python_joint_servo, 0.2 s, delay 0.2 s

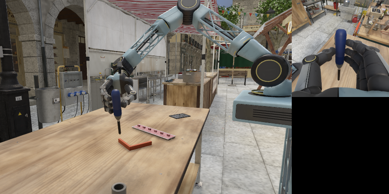R joints 9 48 41 103 40 56 -36, 552 447 1033, -47 75 -47, 85 53 0, 25, tips 0 -26 175, 30 23 178, 0 23 178, -30 23 178. Torso joints 511. Base. Camera 82 1012 1177, 51 -84 -16, -86 -52 0
arm.servo_j([0.153, 0.842, 0.723, 1.794, 0.692, 0.970, -0.628])
arm.gripper.move(0.025)
arm.move_thumb(0.000, -0.026, 0.175)
arm.move_index(0.030, 0.023, 0.178)
arm.move_middle(0.000, 0.023, 0.178)
arm.move_ring(-0.030, 0.023, 0.178)
torso.move(0.511)
base.move(0.000, 0.000, 0.000)

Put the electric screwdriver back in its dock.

arm.servo_j([0.080, 0.959, 0.792, 1.735, 0.698, 1.061, -0.655])
arm.gripper.move(0.010)
arm.move_thumb(0.000, -0.002, 0.165)
arm.move_index(0.030, 0.009, 0.174)
arm.move_middle(0.000, 0.009, 0.173)
arm.move_ring(-0.030, 0.008, 0.173)
